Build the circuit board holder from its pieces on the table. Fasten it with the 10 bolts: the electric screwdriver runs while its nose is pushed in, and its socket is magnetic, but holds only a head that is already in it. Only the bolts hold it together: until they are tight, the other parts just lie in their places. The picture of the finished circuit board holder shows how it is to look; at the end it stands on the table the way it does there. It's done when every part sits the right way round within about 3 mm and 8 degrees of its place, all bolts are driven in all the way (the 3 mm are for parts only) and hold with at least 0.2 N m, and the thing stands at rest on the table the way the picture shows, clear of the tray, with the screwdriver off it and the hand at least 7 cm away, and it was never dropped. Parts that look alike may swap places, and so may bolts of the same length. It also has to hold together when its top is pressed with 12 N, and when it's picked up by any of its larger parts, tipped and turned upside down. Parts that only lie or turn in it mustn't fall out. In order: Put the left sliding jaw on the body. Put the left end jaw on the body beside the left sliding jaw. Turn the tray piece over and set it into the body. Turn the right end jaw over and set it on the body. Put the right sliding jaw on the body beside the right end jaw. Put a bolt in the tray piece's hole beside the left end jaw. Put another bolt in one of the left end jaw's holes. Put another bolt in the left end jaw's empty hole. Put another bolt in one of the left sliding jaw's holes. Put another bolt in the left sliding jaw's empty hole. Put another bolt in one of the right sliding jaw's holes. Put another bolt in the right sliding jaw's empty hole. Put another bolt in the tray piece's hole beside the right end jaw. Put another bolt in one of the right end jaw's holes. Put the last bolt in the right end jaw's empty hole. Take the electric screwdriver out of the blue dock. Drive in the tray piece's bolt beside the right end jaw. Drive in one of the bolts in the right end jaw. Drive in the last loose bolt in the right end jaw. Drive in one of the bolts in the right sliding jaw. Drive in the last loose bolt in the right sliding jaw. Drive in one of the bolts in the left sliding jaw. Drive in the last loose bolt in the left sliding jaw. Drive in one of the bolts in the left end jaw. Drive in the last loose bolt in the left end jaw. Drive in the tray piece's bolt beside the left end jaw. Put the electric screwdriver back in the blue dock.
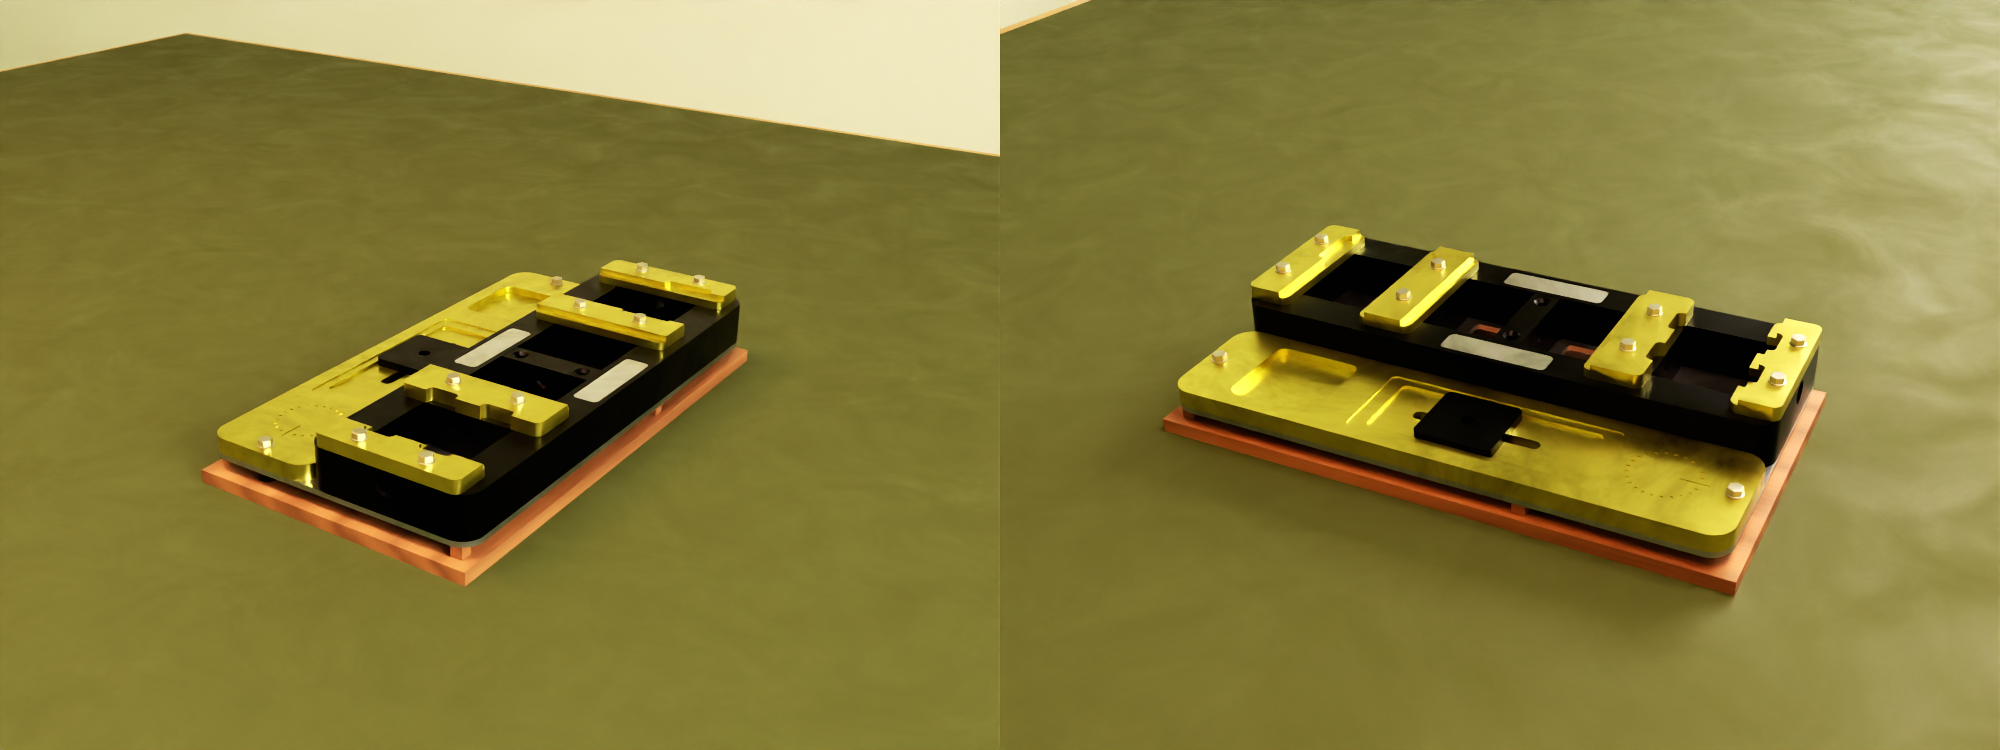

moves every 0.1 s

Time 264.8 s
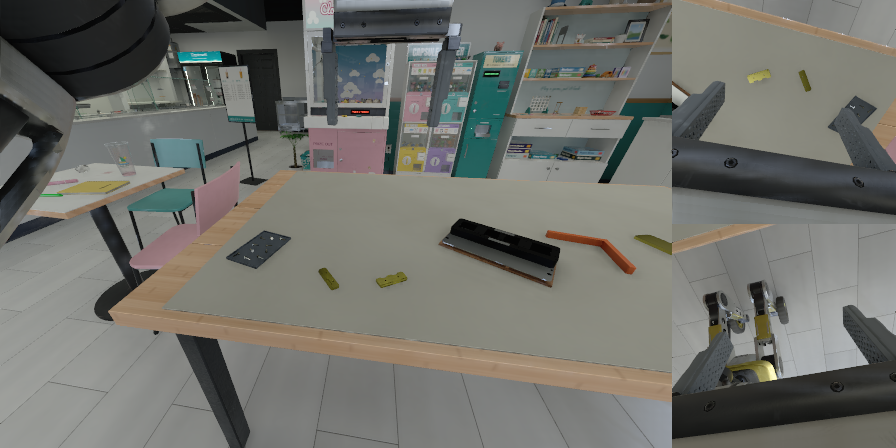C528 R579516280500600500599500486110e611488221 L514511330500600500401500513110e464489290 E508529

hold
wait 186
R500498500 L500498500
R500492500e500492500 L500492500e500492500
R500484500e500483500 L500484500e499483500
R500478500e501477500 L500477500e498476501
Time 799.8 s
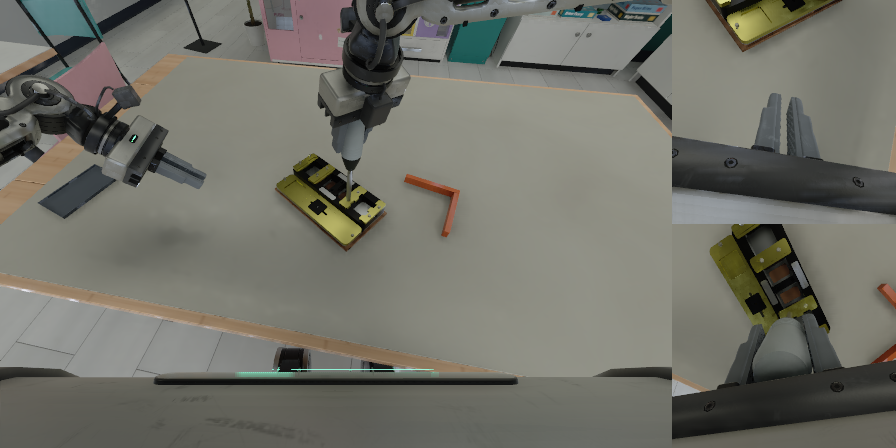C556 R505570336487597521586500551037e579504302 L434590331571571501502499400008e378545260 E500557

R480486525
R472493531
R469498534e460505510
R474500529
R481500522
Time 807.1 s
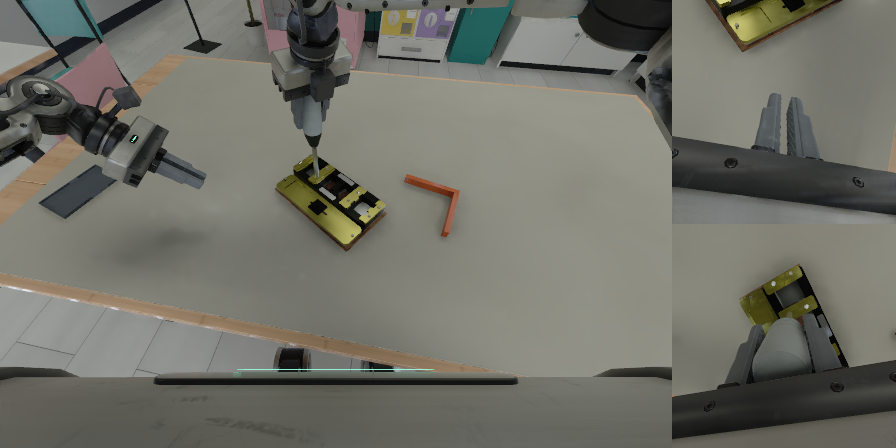C556 R486572354487597522586500551037e557510308 L434590331571571501502499400008e378545260 E500557

hold
hold
hold
hold
hold
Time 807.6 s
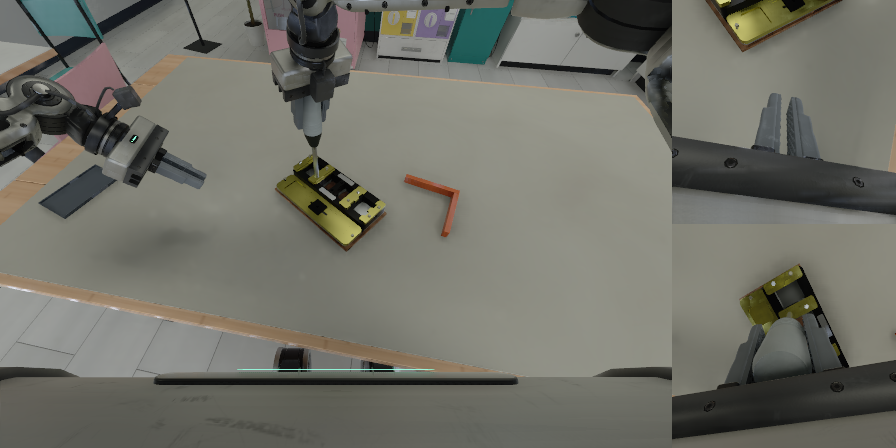C556 R486572354487597522586500551037e557510308 L434590331571571501502499400008e378545260 E500557

hold
hold
hold
hold
hold
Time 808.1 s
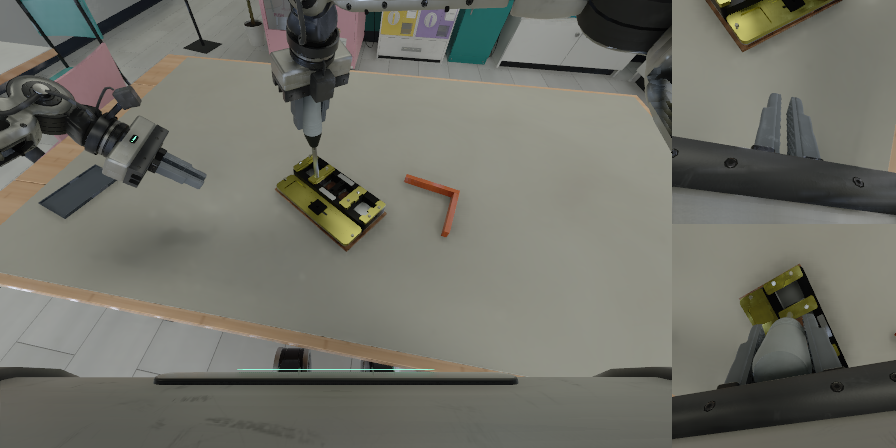C556 R486572354487597522586500552037e557510308 L434590331571571501502499400008e378545260 E500557

hold
hold
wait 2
R500504500
R501498499
R502491500
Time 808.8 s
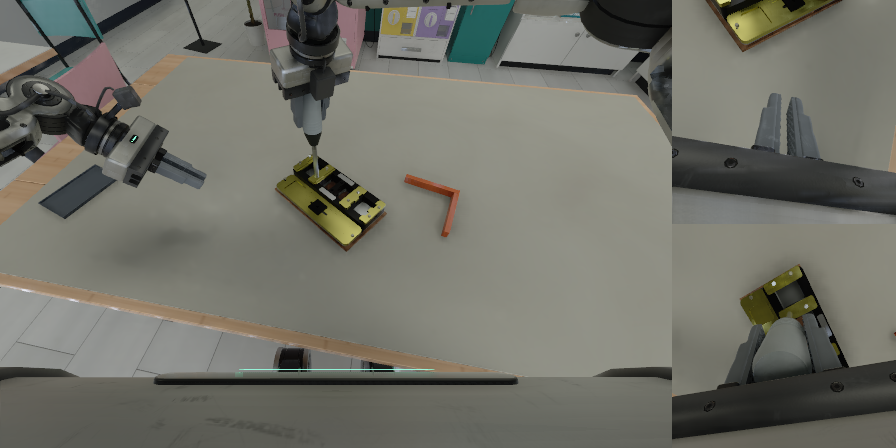C556 R487571354486596522586500551037e557510307 L434590331571571501502499400008e378545260 E500557

R505488504
R508484509
R508489510
R507496509
hold
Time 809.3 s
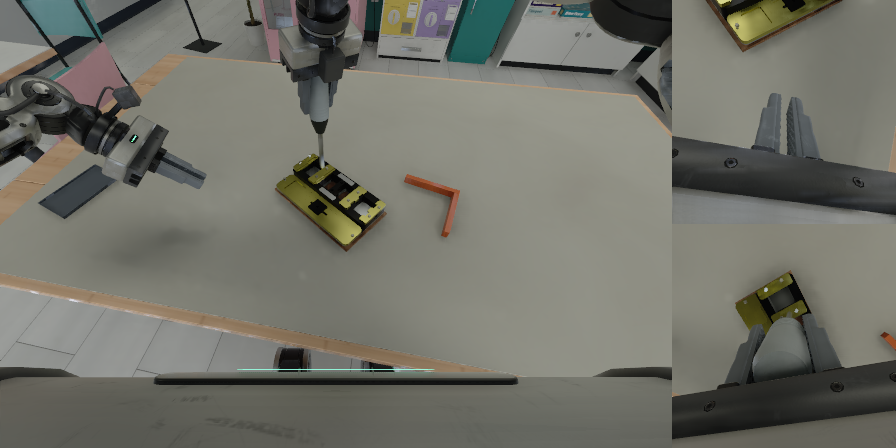C556 R490567358486597522586501551037e558509307 L434590331571571501502499400008e378545260 E500557

R502499501
R500499500
hold
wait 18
R501499500
R504501502
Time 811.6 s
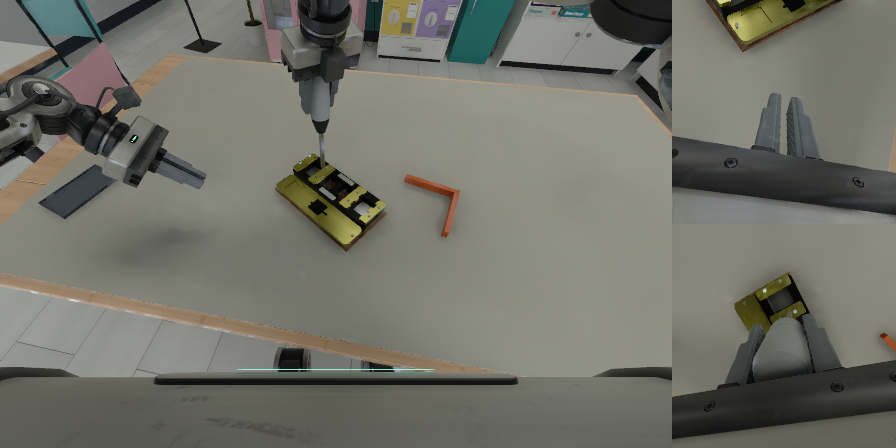C556 R490567358486597522586501551037e558509307 L434590331571571501502499400008e378545260 E500557

R508504504
R507506504
R503506501
R500505500
R499506500
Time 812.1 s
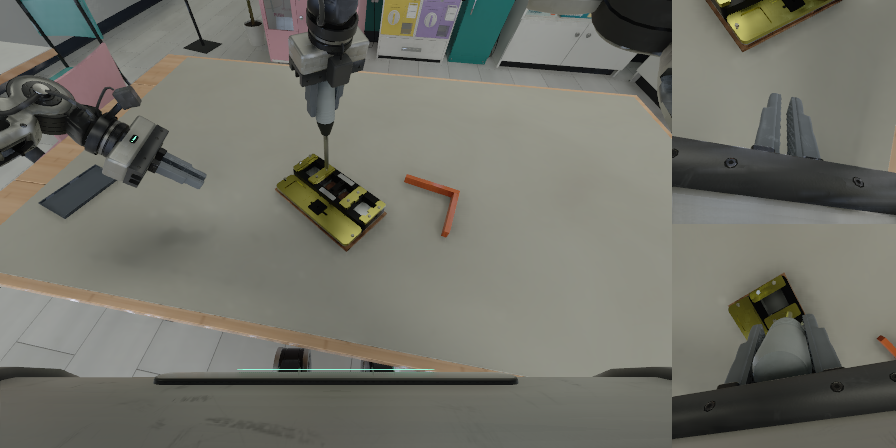C556 R492570360486597522586501551037e560510308 L434590331571571501502499400008e378545260 E500557

R499508500
R499508499
R500508499
hold
hold
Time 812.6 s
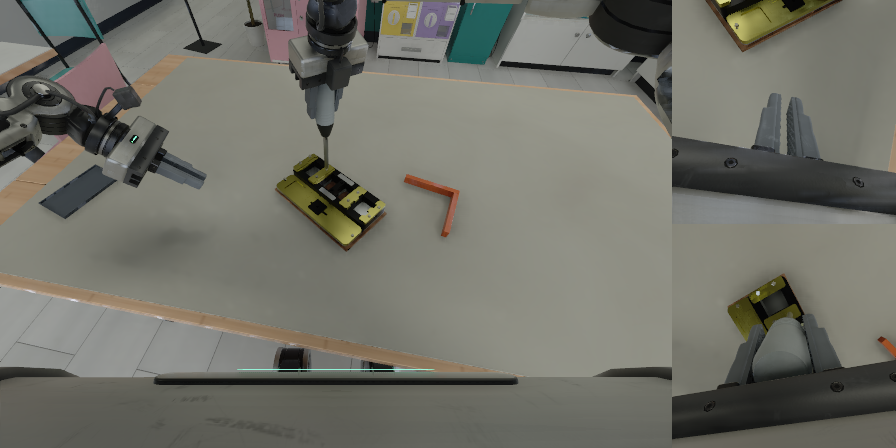C556 R492570360486596523586500551037e560511308 L434590331571571501502500400008e378545261 E500557

hold
hold
hold
hold
R500506500
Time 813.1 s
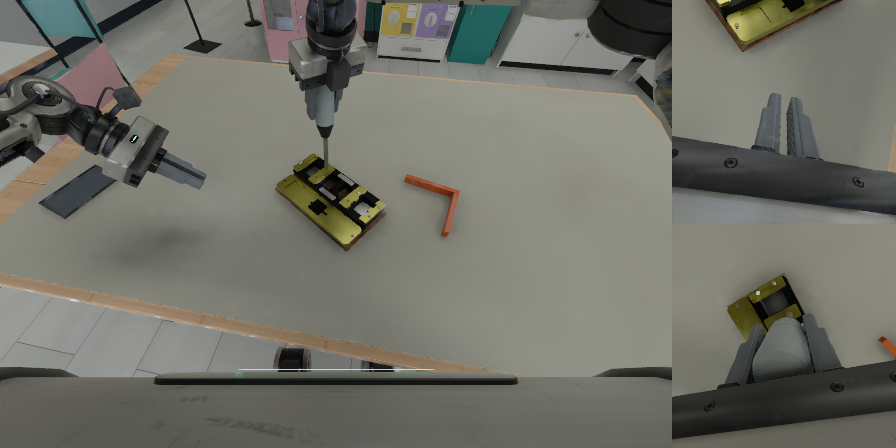C556 R492571360486596523586500551037e560511308 L434590331571571501502499400008e378545260 E500557

hold
R500506500
hold
hold
R500506500
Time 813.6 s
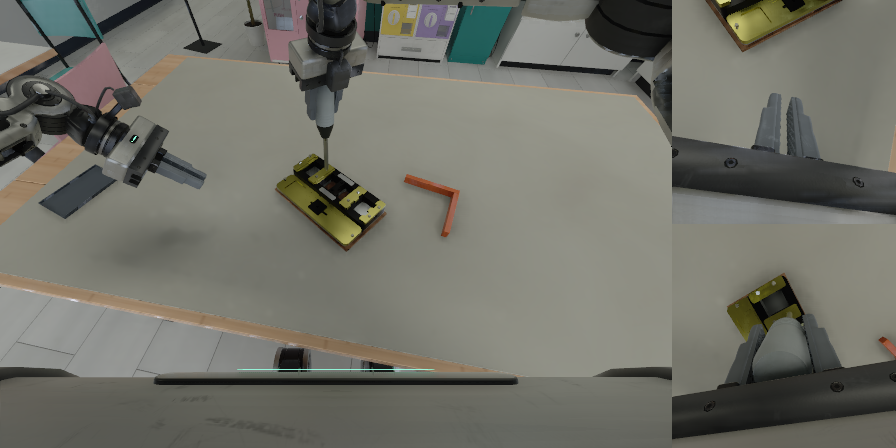C556 R492571360486597522586501551037e560511308 L434590331571571501502499400008e378545260 E500557

hold
R500506500
hold
hold
R500506500
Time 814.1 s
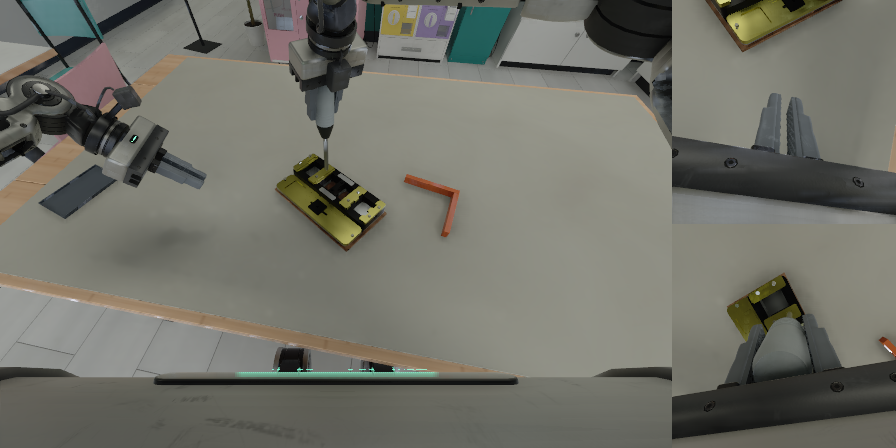C556 R492571360486597522586501551037e559512308 L434590331571571501502499400008e378545260 E500557

hold
hold
R500506499
hold
hold
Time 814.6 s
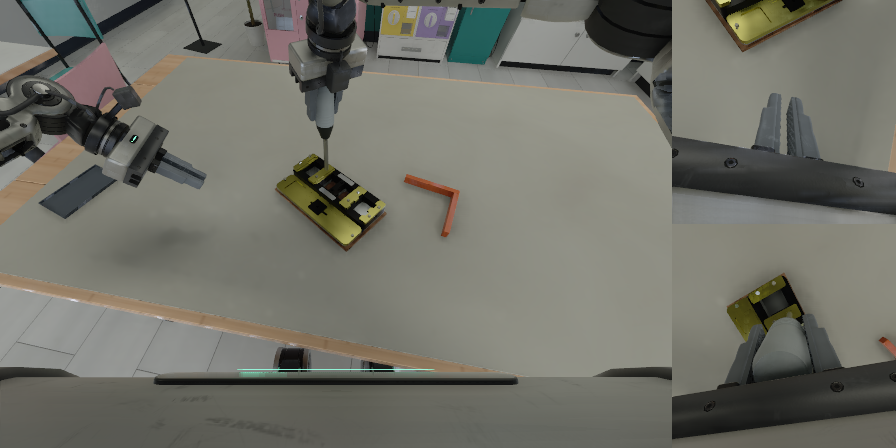C556 R492572360486596523586500551037e560511308 L434590331571571501502499400008e378545261 E500557

R500506500
R500507500
hold
hold
R500506499
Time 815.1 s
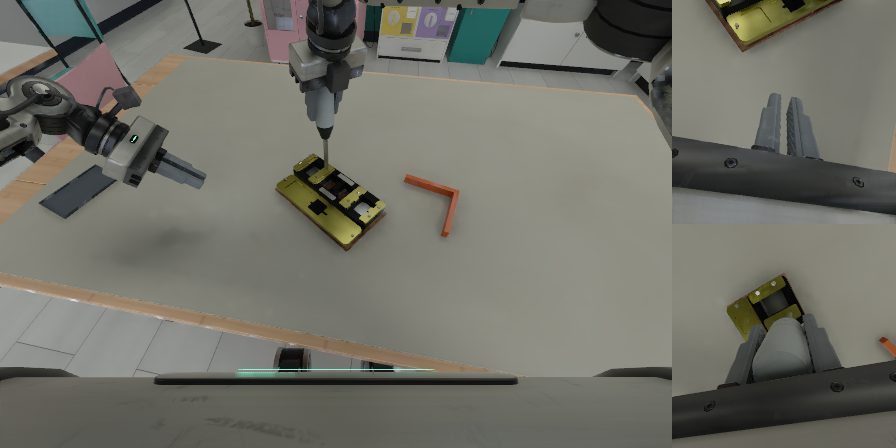C556 R492572360486597522586500551037e559512308 L434590331571571501502500400008e378545261 E500557

hold
R500506499
hold
R500506500
hold
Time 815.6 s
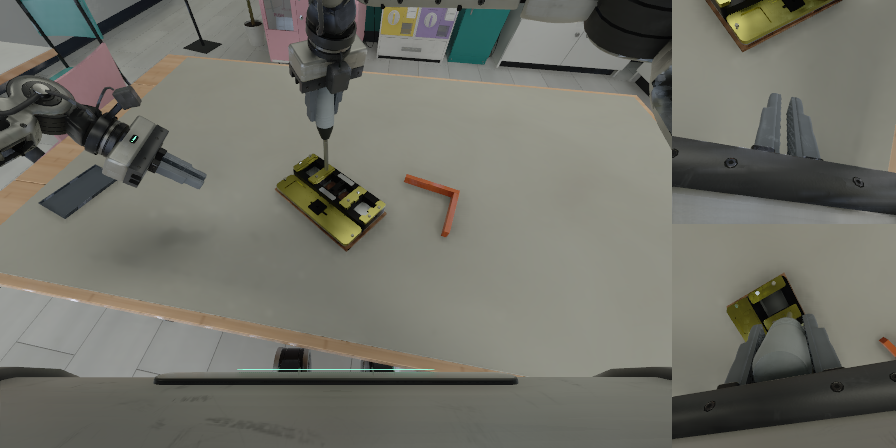C556 R492572360486597522586500551037e559512308 L434590331571571501502499400008e378545261 E500557

hold
hold
hold
hold
hold
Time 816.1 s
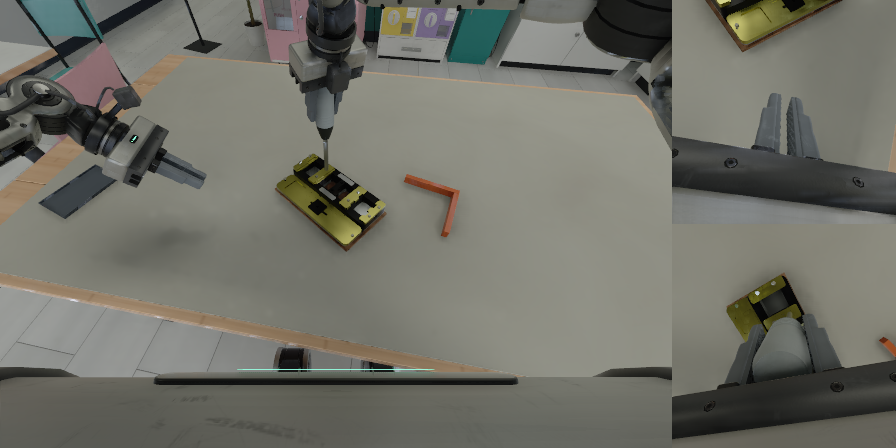C556 R492572360486597522586500551037e559512308 L434590331571571501502499400008e378545260 E500557

hold
hold
hold
hold
hold
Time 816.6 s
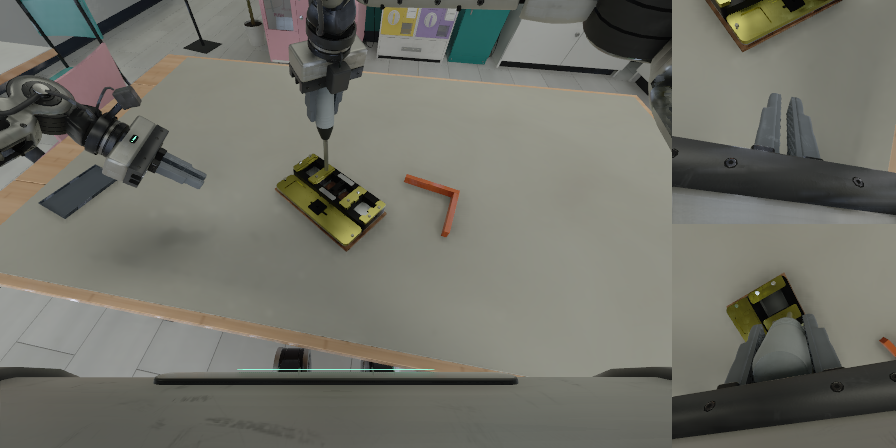C556 R492572360486597522586500551037e559512308 L434590331571571501502499400008e378545260 E500557

hold
hold
hold
R500506500
hold
